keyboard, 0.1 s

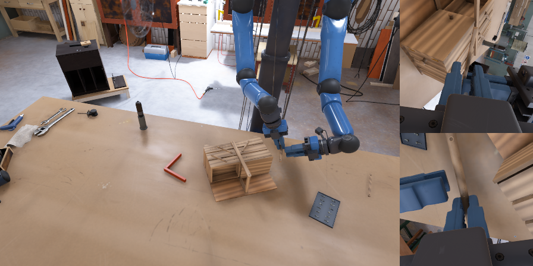R 351 754 759, 40 91 -11, -87 42 25, 9. L 373 751 717, -87 43 23, -42 -90 12, 17. Base. Camera 948, -1 67 75, 100 1 0

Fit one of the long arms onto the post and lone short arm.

R> a10 r3 w6 i1 e1 j2 x2 L> d18 r4 s3 l1 z23
